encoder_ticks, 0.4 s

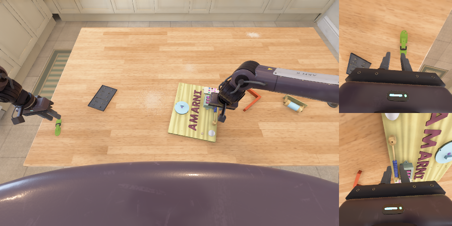R joints 77 50 -105 101 -59 -26 -30, 483 -229 68, 25 -5 -97, 21 98 0, 23. L joints 75 72 -102 68 -64 12 94, 431 535 69, 0 -12 -99, -12 99 -12, 29. Torso joints 769. Base. Head 0 62. Camera 120 2 701, 47 0 -88, 0 -100 0
2922,2616,853,3203,1375,1752,1703,23,2897,2872,890,2817,1323,2186,3115,29,769,0,0,2048,2047,2754

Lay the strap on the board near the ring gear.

2923,2616,853,3203,1376,1752,1703,23,2885,2875,894,2802,1334,2117,3176,29,769,0,0,2048,2048,2752
